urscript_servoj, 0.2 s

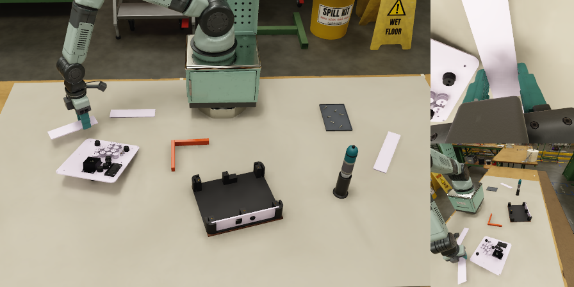R joints 78 56 9 101 -17 25 3, 155 -494 55, 0 -1 -100, -87 -49 0, 43. Camera 1419 -57 1168, -71 2 -70, 2 100 0
servoj([1.3630, 0.9694, 0.1555, 1.7573, -0.3048, 0.4329, 0.0603])
rq_move(140)

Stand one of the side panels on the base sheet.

servoj([1.3004, 0.8802, 0.1549, 1.9085, -0.3216, 0.3762, 0.0676])
rq_move(159)
